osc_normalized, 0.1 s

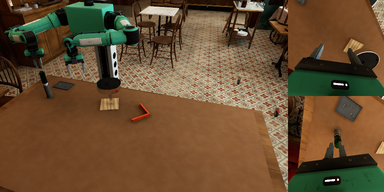R 547 -171 251, 0 0 -100, -56 83 0, 18. L 540 127 252, 0 0 -100, -60 80 0, 82. Base. Camera 1484 879 864, -78 -23 -59, -29 96 0

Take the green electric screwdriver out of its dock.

[0.000, 0.000, 0.000, 0.000, 0.000, 0.000, 0.68, 0.000, 0.000, 0.000, 0.000, 0.000, 0.000, -0.49, 0.000, 0.000, 0.000]
